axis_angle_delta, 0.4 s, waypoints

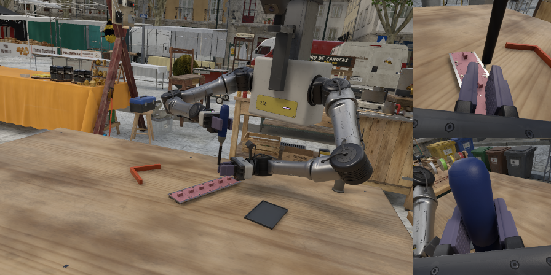R 483 46 266, 26 96 2, 96 -26 0, 31. L 467 44 92, 90 -44 -2, -44 -90 0, 14. Base. Camera 1240 689 501, -69 -66 -28, -71 70 9

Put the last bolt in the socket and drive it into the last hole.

right position: -7.6 0.0 -4.9; rotation: 0.32 -0.17 -0.93 0.1; gripper: 0.0
left position: -12.4 3.6 -3.2; rotation: 0.46 0.60 -0.65 26.1
base: 0.0 0.0 0.0
